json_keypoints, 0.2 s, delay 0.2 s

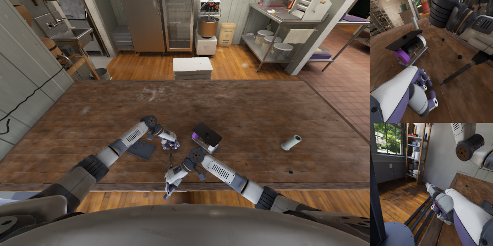R 230 62 24, -50 16 -85, -19 94 29, 0, tips 68 94 80, 21 42 76, 5 34 62, -11 31 59, -28 41 70. L 462 84 5, -35 -3 -94, -9 100 0, 4, tips 17 -33 106, 18 -61 108, 7 -43 74, -10 -40 66, -21 -39 59. Base. Head 0 52. Camera 125 0 699, 61 0 -79, 0 -100 0
{"right": {"points": [290.2, 43.2, 126.1, 232.1, 52.9, 21.0, 228.3, 71.6, 26.8], "thumb": [67.6, 94.3, 79.6], "index": [21.4, 41.9, 76.2], "middle": [5.3, 33.6, 62.3], "ring": [-11.1, 31.1, 59.1], "little": [-27.7, 41.4, 70.4]}, "left": {"points": [504.4, 87.0, 117.0, 461.2, 95.4, 4.8, 463.3, 71.6, 4.7], "thumb": [17.5, -33.2, 106.2], "index": [18.1, -60.9, 108.2], "middle": [6.6, -43.1, 74.1], "ring": [-9.6, -39.9, 65.9], "little": [-21.0, -38.7, 59.3]}, "base": [0.0, 0.0, 0.000], "head": [-0.001, 0.909]}

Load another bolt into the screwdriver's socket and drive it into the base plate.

{"right": {"points": [291.8, 41.5, 165.8, 225.1, 55.5, 66.5, 223.9, 74.6, 72.1], "thumb": [64.5, 95.9, 79.9], "index": [21.5, 41.7, 73.9], "middle": [5.3, 35.0, 59.0], "ring": [-11.9, 32.9, 57.2], "little": [-27.8, 41.7, 68.8]}, "left": {"points": [504.1, 86.9, 117.2, 460.9, 95.4, 4.9, 463.1, 71.5, 4.8], "thumb": [17.4, -33.0, 106.2], "index": [18.1, -60.7, 108.1], "middle": [6.6, -43.2, 74.3], "ring": [-9.6, -39.8, 65.9], "little": [-20.9, -38.8, 59.3]}, "base": [0.0, -0.1, 0.000], "head": [-0.002, 0.908]}
